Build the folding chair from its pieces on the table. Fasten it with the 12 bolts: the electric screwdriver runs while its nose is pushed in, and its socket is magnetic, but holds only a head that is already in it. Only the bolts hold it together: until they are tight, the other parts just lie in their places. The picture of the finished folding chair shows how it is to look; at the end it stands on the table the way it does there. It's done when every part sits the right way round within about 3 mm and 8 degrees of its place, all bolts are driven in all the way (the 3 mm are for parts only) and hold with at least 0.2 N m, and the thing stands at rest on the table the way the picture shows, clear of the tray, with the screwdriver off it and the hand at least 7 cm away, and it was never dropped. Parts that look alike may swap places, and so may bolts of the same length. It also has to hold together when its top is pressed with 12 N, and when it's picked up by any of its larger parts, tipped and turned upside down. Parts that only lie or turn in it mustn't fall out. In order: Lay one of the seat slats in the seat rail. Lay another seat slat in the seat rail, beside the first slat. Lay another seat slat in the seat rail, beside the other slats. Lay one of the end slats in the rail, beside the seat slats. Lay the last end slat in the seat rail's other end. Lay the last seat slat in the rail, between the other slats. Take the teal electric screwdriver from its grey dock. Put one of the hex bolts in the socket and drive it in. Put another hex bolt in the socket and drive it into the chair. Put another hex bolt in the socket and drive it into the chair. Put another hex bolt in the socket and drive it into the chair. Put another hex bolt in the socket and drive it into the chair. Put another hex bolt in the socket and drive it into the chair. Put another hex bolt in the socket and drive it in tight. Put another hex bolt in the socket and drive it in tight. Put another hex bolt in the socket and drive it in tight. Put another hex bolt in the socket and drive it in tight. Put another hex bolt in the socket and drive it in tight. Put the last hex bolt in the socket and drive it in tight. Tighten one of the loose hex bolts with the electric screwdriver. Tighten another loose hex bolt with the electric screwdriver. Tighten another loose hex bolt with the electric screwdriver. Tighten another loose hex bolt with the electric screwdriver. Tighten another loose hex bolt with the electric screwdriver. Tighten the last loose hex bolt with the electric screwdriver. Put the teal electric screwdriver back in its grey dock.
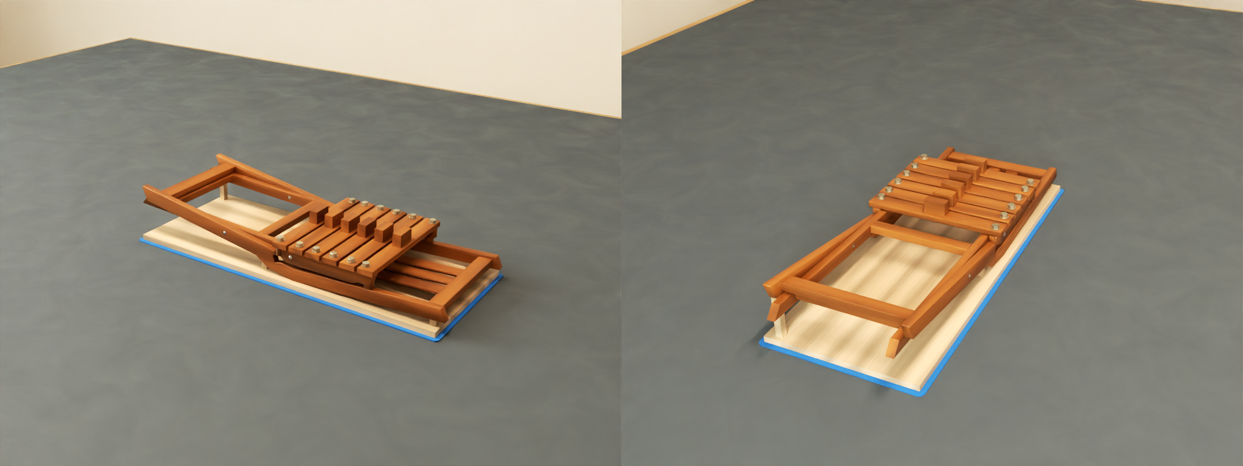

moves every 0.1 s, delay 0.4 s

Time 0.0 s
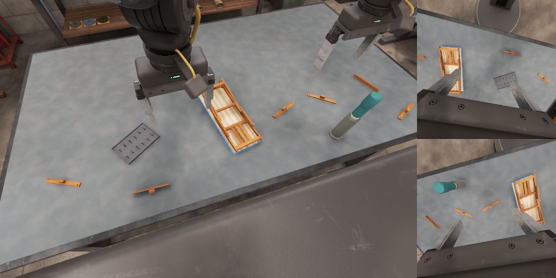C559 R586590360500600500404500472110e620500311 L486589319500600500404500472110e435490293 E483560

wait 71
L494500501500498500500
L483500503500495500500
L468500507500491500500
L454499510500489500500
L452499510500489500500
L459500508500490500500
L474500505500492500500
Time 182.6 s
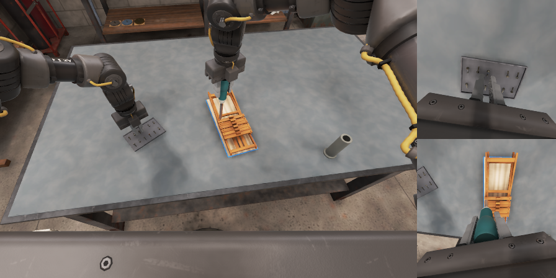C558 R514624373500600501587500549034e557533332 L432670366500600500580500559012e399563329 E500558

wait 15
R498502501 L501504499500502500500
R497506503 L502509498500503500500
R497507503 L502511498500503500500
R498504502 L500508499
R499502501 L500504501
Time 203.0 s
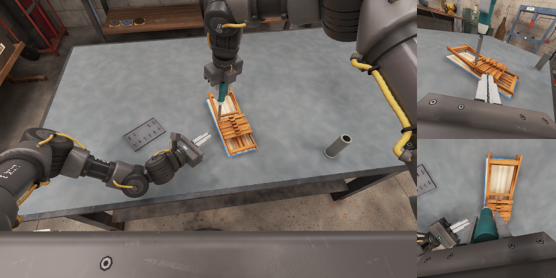C558 R513628374500600501585500553034e555536332 L503656351570518569570499429002e401611310 E500558

hold
hold
hold
hold
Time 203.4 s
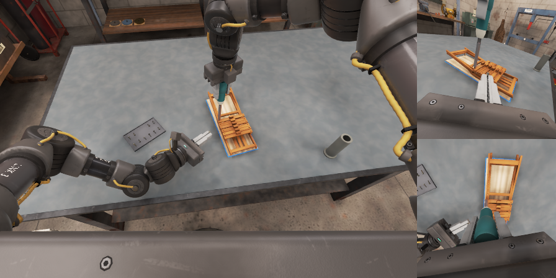C558 R513628374500600501585500553034e555535332 L503654352570518569570500429002e402610311 E500558

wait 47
R500494499
R499485499
R497473494500501500500
R493464485
R488462474500502500500
R484468464
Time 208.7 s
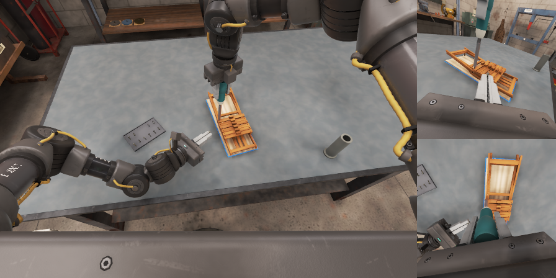C558 R513627374500600501585500553034e555534332 L503654351570518569570500429002e402610311 E500558

R483478459500502500500
R484487461
R487495468499502500500
R490502476
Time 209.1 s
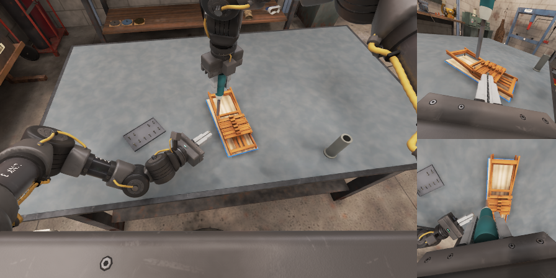C558 R510614368499600502586500551034e557524330 L503654351570518569570500429002e402610311 E500558

R494506485
R497507493
R499506497
hold
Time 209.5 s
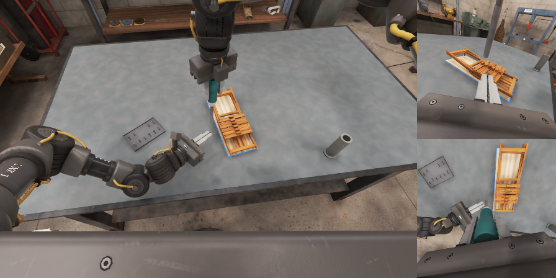C558 R504610354500600502587500549034e558522329 L503654351570518569570500429002e402610311 E500558

hold
hold
hold
hold
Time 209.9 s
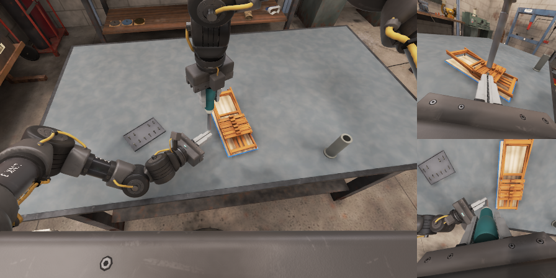C558 R503613351500600501587500549034e557524329 L503654351570518569570500429002e402610311 E500558

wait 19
L499497500
L498495500
L498493500
L500493500
L500494501
L500495501
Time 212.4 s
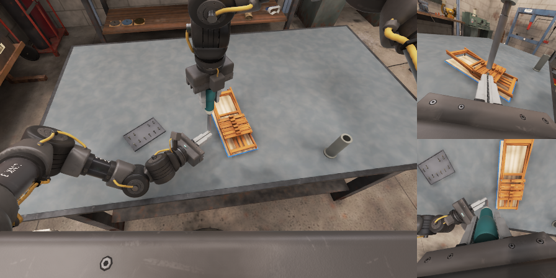C558 R503613351500600501587500549034e558524329 L503653351570518569570500429002e401609311 E500558

L499497500
L499498498
L500499499
L501499502
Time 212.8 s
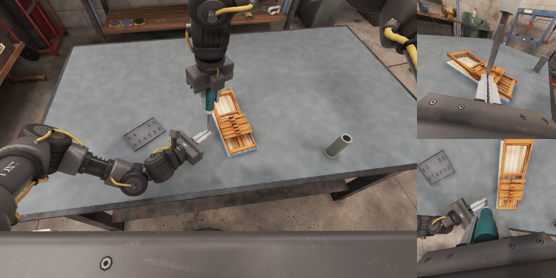C558 R503613351500600501587500549034e558524329 L503651352570518569570500429002e400608312 E500558

L500499501
L498499499
R500500499 L499499499
L501499500
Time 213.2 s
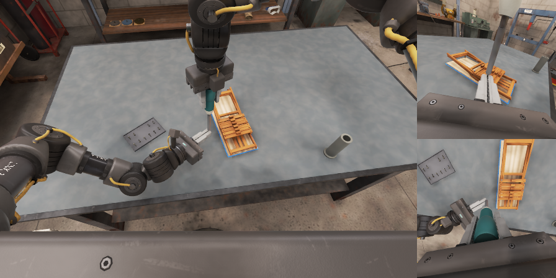C558 R503613351499600501587500549034e558524329 L503650352570518569570500429002e400608312 E500558

L500499501
L497499500
L497499500
L500499499
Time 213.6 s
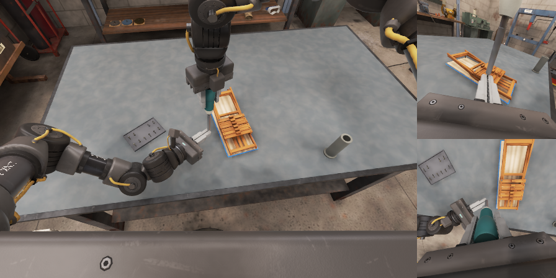C558 R503613351499600501587500549034e558524330 L502650352570518569570500428002e400608312 E500558

hold
hold
L500499500
hold
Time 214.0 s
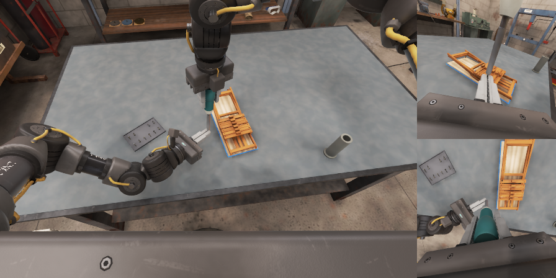C558 R502613351498600501587501549034e558524330 L502650352570518569570500428002e399607312 E500558

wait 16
L500497500502500498500
R501499499 L501495500505500496500
L501493501507500493500
L501492500508500491500
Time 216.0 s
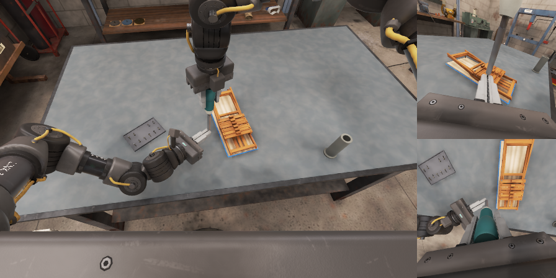C558 R503613351499600501587500549034e558524329 L502650352570518569570500428002e400608312 E500558

R501501499 L501493500508500492500
R501502499500501499500
hold
L501499500
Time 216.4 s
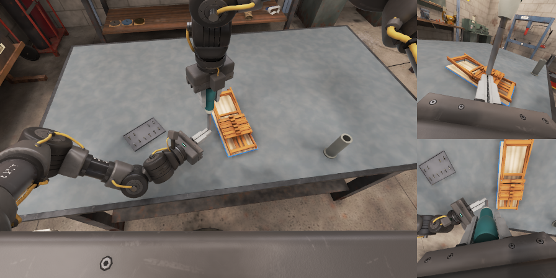C558 R503612351499600501587500549034e558523329 L503649352571510569570500428002e400610310 E500558

R500502499500498499500
R500501499500496499500
R500501498500495500500e498496499
R500501498500495500500
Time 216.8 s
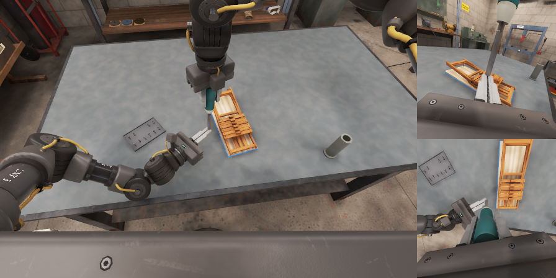C558 R503612351499600501588500548034e558523329 L503648352572503570570500428002e402613308 E500558

R500501499500495500500 L500500500
R500501499 L500501500
hold
L500501500
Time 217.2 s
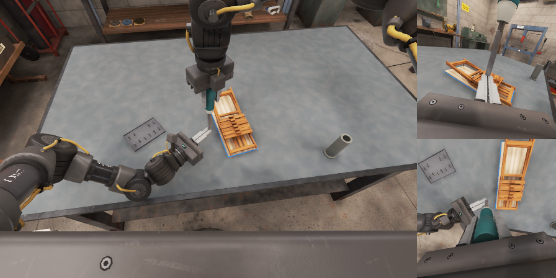C558 R503612351499600502585499553034e558522329 L503649352572503570570500428001e402614308 E500558

hold
hold
hold
hold
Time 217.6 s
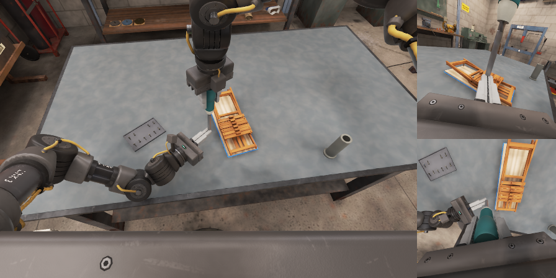C558 R503613351499600502583499555034e558522329 L503649352572502570570500428001e402614308 E500558

hold
hold
hold
hold
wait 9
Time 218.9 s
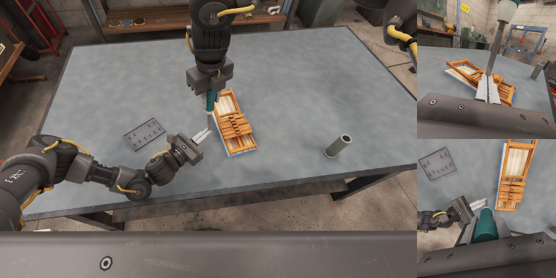C558 R503613351499600502583499555034e558522329 L503649352572502570570500428001e402614308 E500558

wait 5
L500500500500500500514
L500500500500500500509
hold
hold
hold
L497500497
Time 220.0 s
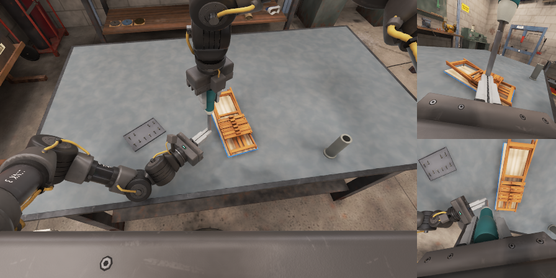C558 R503613350499600502583499555034e558522329 L503649352572502570570500428010e402614308 E500558

L492499493
L485500488498500500500e487496497
L480500485495500500505
L473502487487499500500e467490489
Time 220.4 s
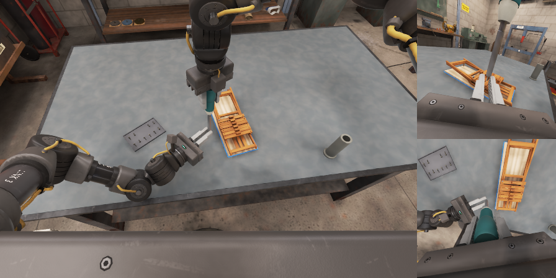C558 R503613350499600502583500555034e558522329 L503649352572502570570500428010e402614308 E500558

L469503492477498500500
L466505498469496500500
L467505503466494500497
L469507506465492501500
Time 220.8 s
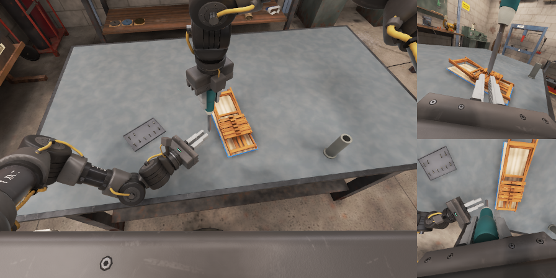C558 R503613350499600502583500555034e558522329 L497649348572506570570497428010e394612305 E500558

L470507508465490502500e480443517
L469507509465488503500
L468507509466486504500
L468507510468484506500
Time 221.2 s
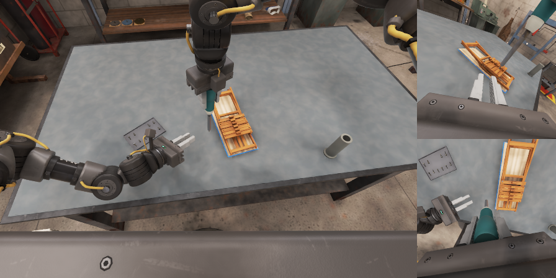C558 R503612351500600502583499555034e558522329 L484651347567534566574470440013e380596307 E500558

L468506512469483507500e513446525
R503498503500501500500 L469507512470481508500
R506497507 L469508512470479509500
R512499516500502500500 L469510511471478510500
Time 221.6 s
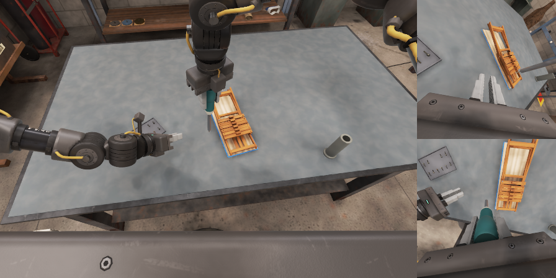C558 R503613350499600502583500555034e558522329 L474654350557560555582453467012e377580312 E500558

R517504526500503500500 L468511511473477512500
R521511534500504500500 L469513511474476513500
R523517536500503500500 L471513512476475514500e540490522
R521520530500503500500 L475515511479477514500
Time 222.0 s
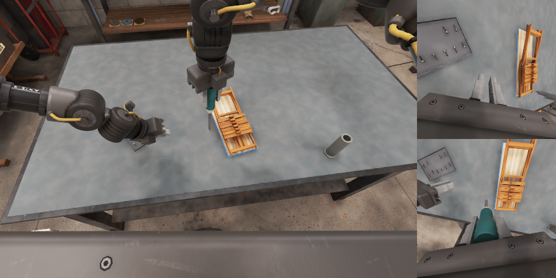C558 R504612352500600502584499555034e558522329 L462656355539584538589455507012e382562320 E500558

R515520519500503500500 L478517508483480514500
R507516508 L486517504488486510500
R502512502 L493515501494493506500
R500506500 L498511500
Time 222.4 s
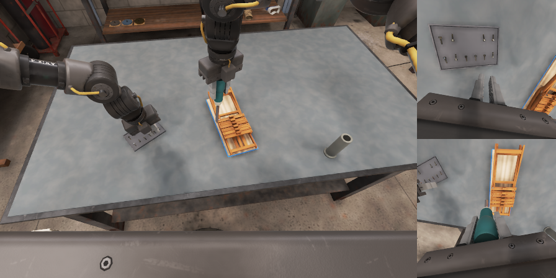C558 R511615363500600501586500551034e561525330 L450661359516597516586478546012e394556327 E500558

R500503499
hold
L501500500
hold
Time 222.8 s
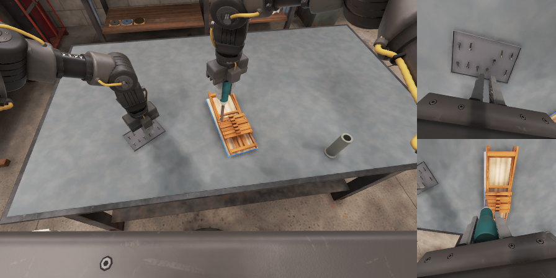C558 R515622368500600501587500549034e561531332 L443667361500600500576499565012e405559331 E500558

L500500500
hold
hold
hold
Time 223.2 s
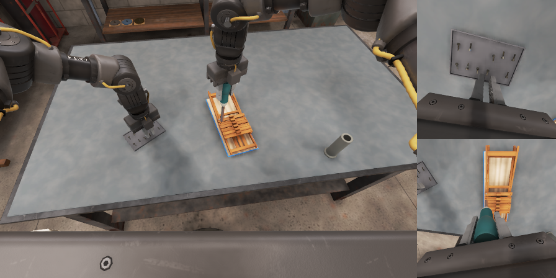C558 R515623368500600501587500549034e561531332 L443669362500600500576500565012e406560332 E500558

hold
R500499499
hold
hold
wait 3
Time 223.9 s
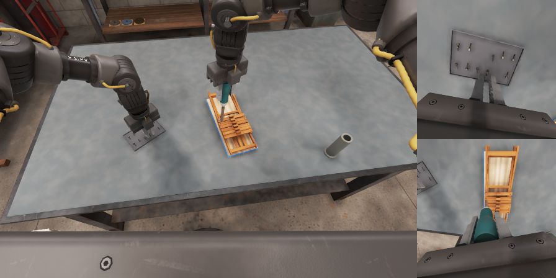C558 R515623368500600501587500549034e561531332 L443669362500600500576500565012e406560332 E500558

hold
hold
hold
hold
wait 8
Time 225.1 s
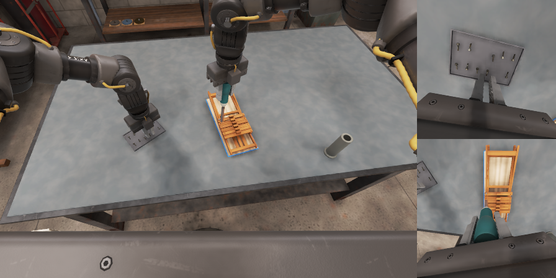C558 R515623368500600501587500549034e561531332 L443669362500600500576500565012e406560332 E500558

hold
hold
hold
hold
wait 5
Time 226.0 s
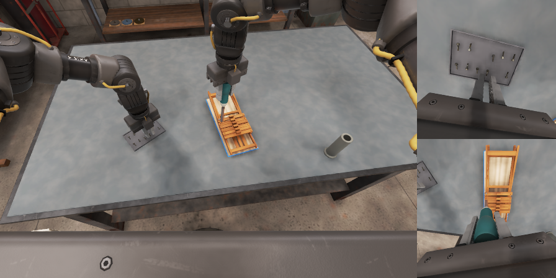C558 R515623368500600501587500549034e561531332 L443669362500600500576500565012e406560332 E500558

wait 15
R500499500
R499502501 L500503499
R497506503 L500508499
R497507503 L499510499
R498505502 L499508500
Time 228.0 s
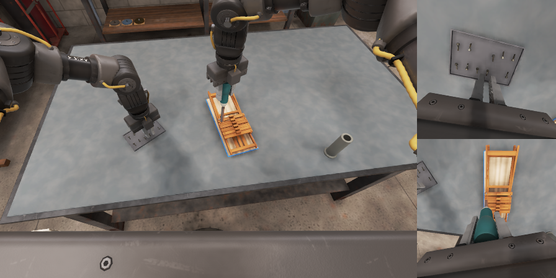C558 R515623368500600501587500549034e561531332 L443669362500600500576500565012e406560332 E500558

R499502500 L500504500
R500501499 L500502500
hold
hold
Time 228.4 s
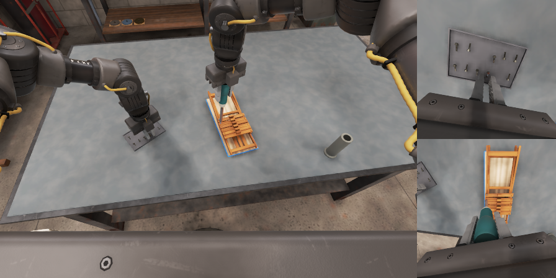C558 R515626369500600501587500549034e560533332 L443672361500600500576500565012e407562332 E500558

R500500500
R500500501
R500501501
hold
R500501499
